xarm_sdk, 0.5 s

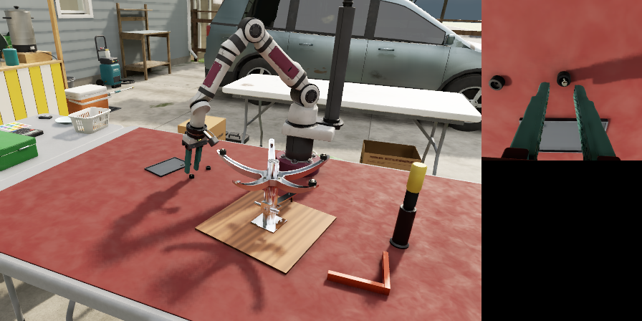R 242 -329 37, -9 -19 -98, 91 -40 0, 29. Camera 1217 218 557, -86 -32 -40, -36 93 3
arm.set_servo_cartesian([241.8, -328.6, 36.7, -179.8, 12.0, 66.2])
arm.set_gripper_position(308)

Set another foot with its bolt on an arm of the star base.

arm.set_servo_cartesian([243.9, -328.0, 31.6, -179.7, 11.8, 66.2])
